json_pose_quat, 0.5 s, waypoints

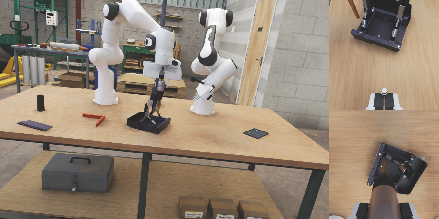R 525 39 270, 0 -1 -100, -2 -100 1, 37. L 451 238 195, -1 -64 -77, -100 2 0, 2. Camera 1781 46 527, -95 2 -30, -1 99 10
{"right": {"position": [0.525, 0.039, 0.270], "rotation": [0.003, 1.000, -0.008, 0.001], "gripper": 0.037}, "left": {"position": [0.451, 0.238, 0.195], "rotation": [0.242, 0.659, -0.671, 0.238], "gripper": 0.002}}

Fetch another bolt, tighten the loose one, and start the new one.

{"right": {"position": [0.532, 0.054, 0.235], "rotation": [0.000, 1.000, -0.008, 0.004], "gripper": 0.027}, "left": {"gripper": 0.000}}
